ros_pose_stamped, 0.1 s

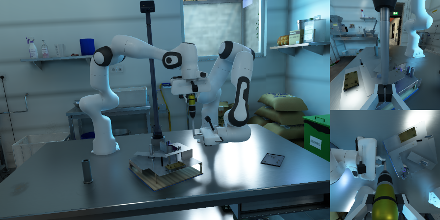R 418 166 365, 2 2 -100, 0 -100 -2, 34. L 421 180 166, -9 -100 0, -100 9 0, 3. Camera 1630 -83 572, -98 9 -20, 10 99 -6
right_pose: {position: {x: 0.4176, y: 0.1661, z: 0.3649}, orientation: {x: -1.000, y: 0.000, z: -0.012, w: 0.008}}
right_gripper: {position: 0.0345}
left_pose: {position: {x: 0.4212, y: 0.1797, z: 0.1657}, orientation: {x: 0.476, y: -0.523, z: 0.479, w: 0.521}}
left_gripper: {position: 0.0026}

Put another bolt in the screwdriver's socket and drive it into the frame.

right_pose: {position: {x: 0.4176, y: 0.1662, z: 0.3629}, orientation: {x: -1.000, y: 0.001, z: -0.012, w: 0.007}}
right_gripper: {position: 0.0245}
left_pose: {position: {x: 0.4212, y: 0.1794, z: 0.1676}, orientation: {x: 0.475, y: -0.521, z: 0.480, w: 0.522}}
left_gripper: {position: 0.0053}
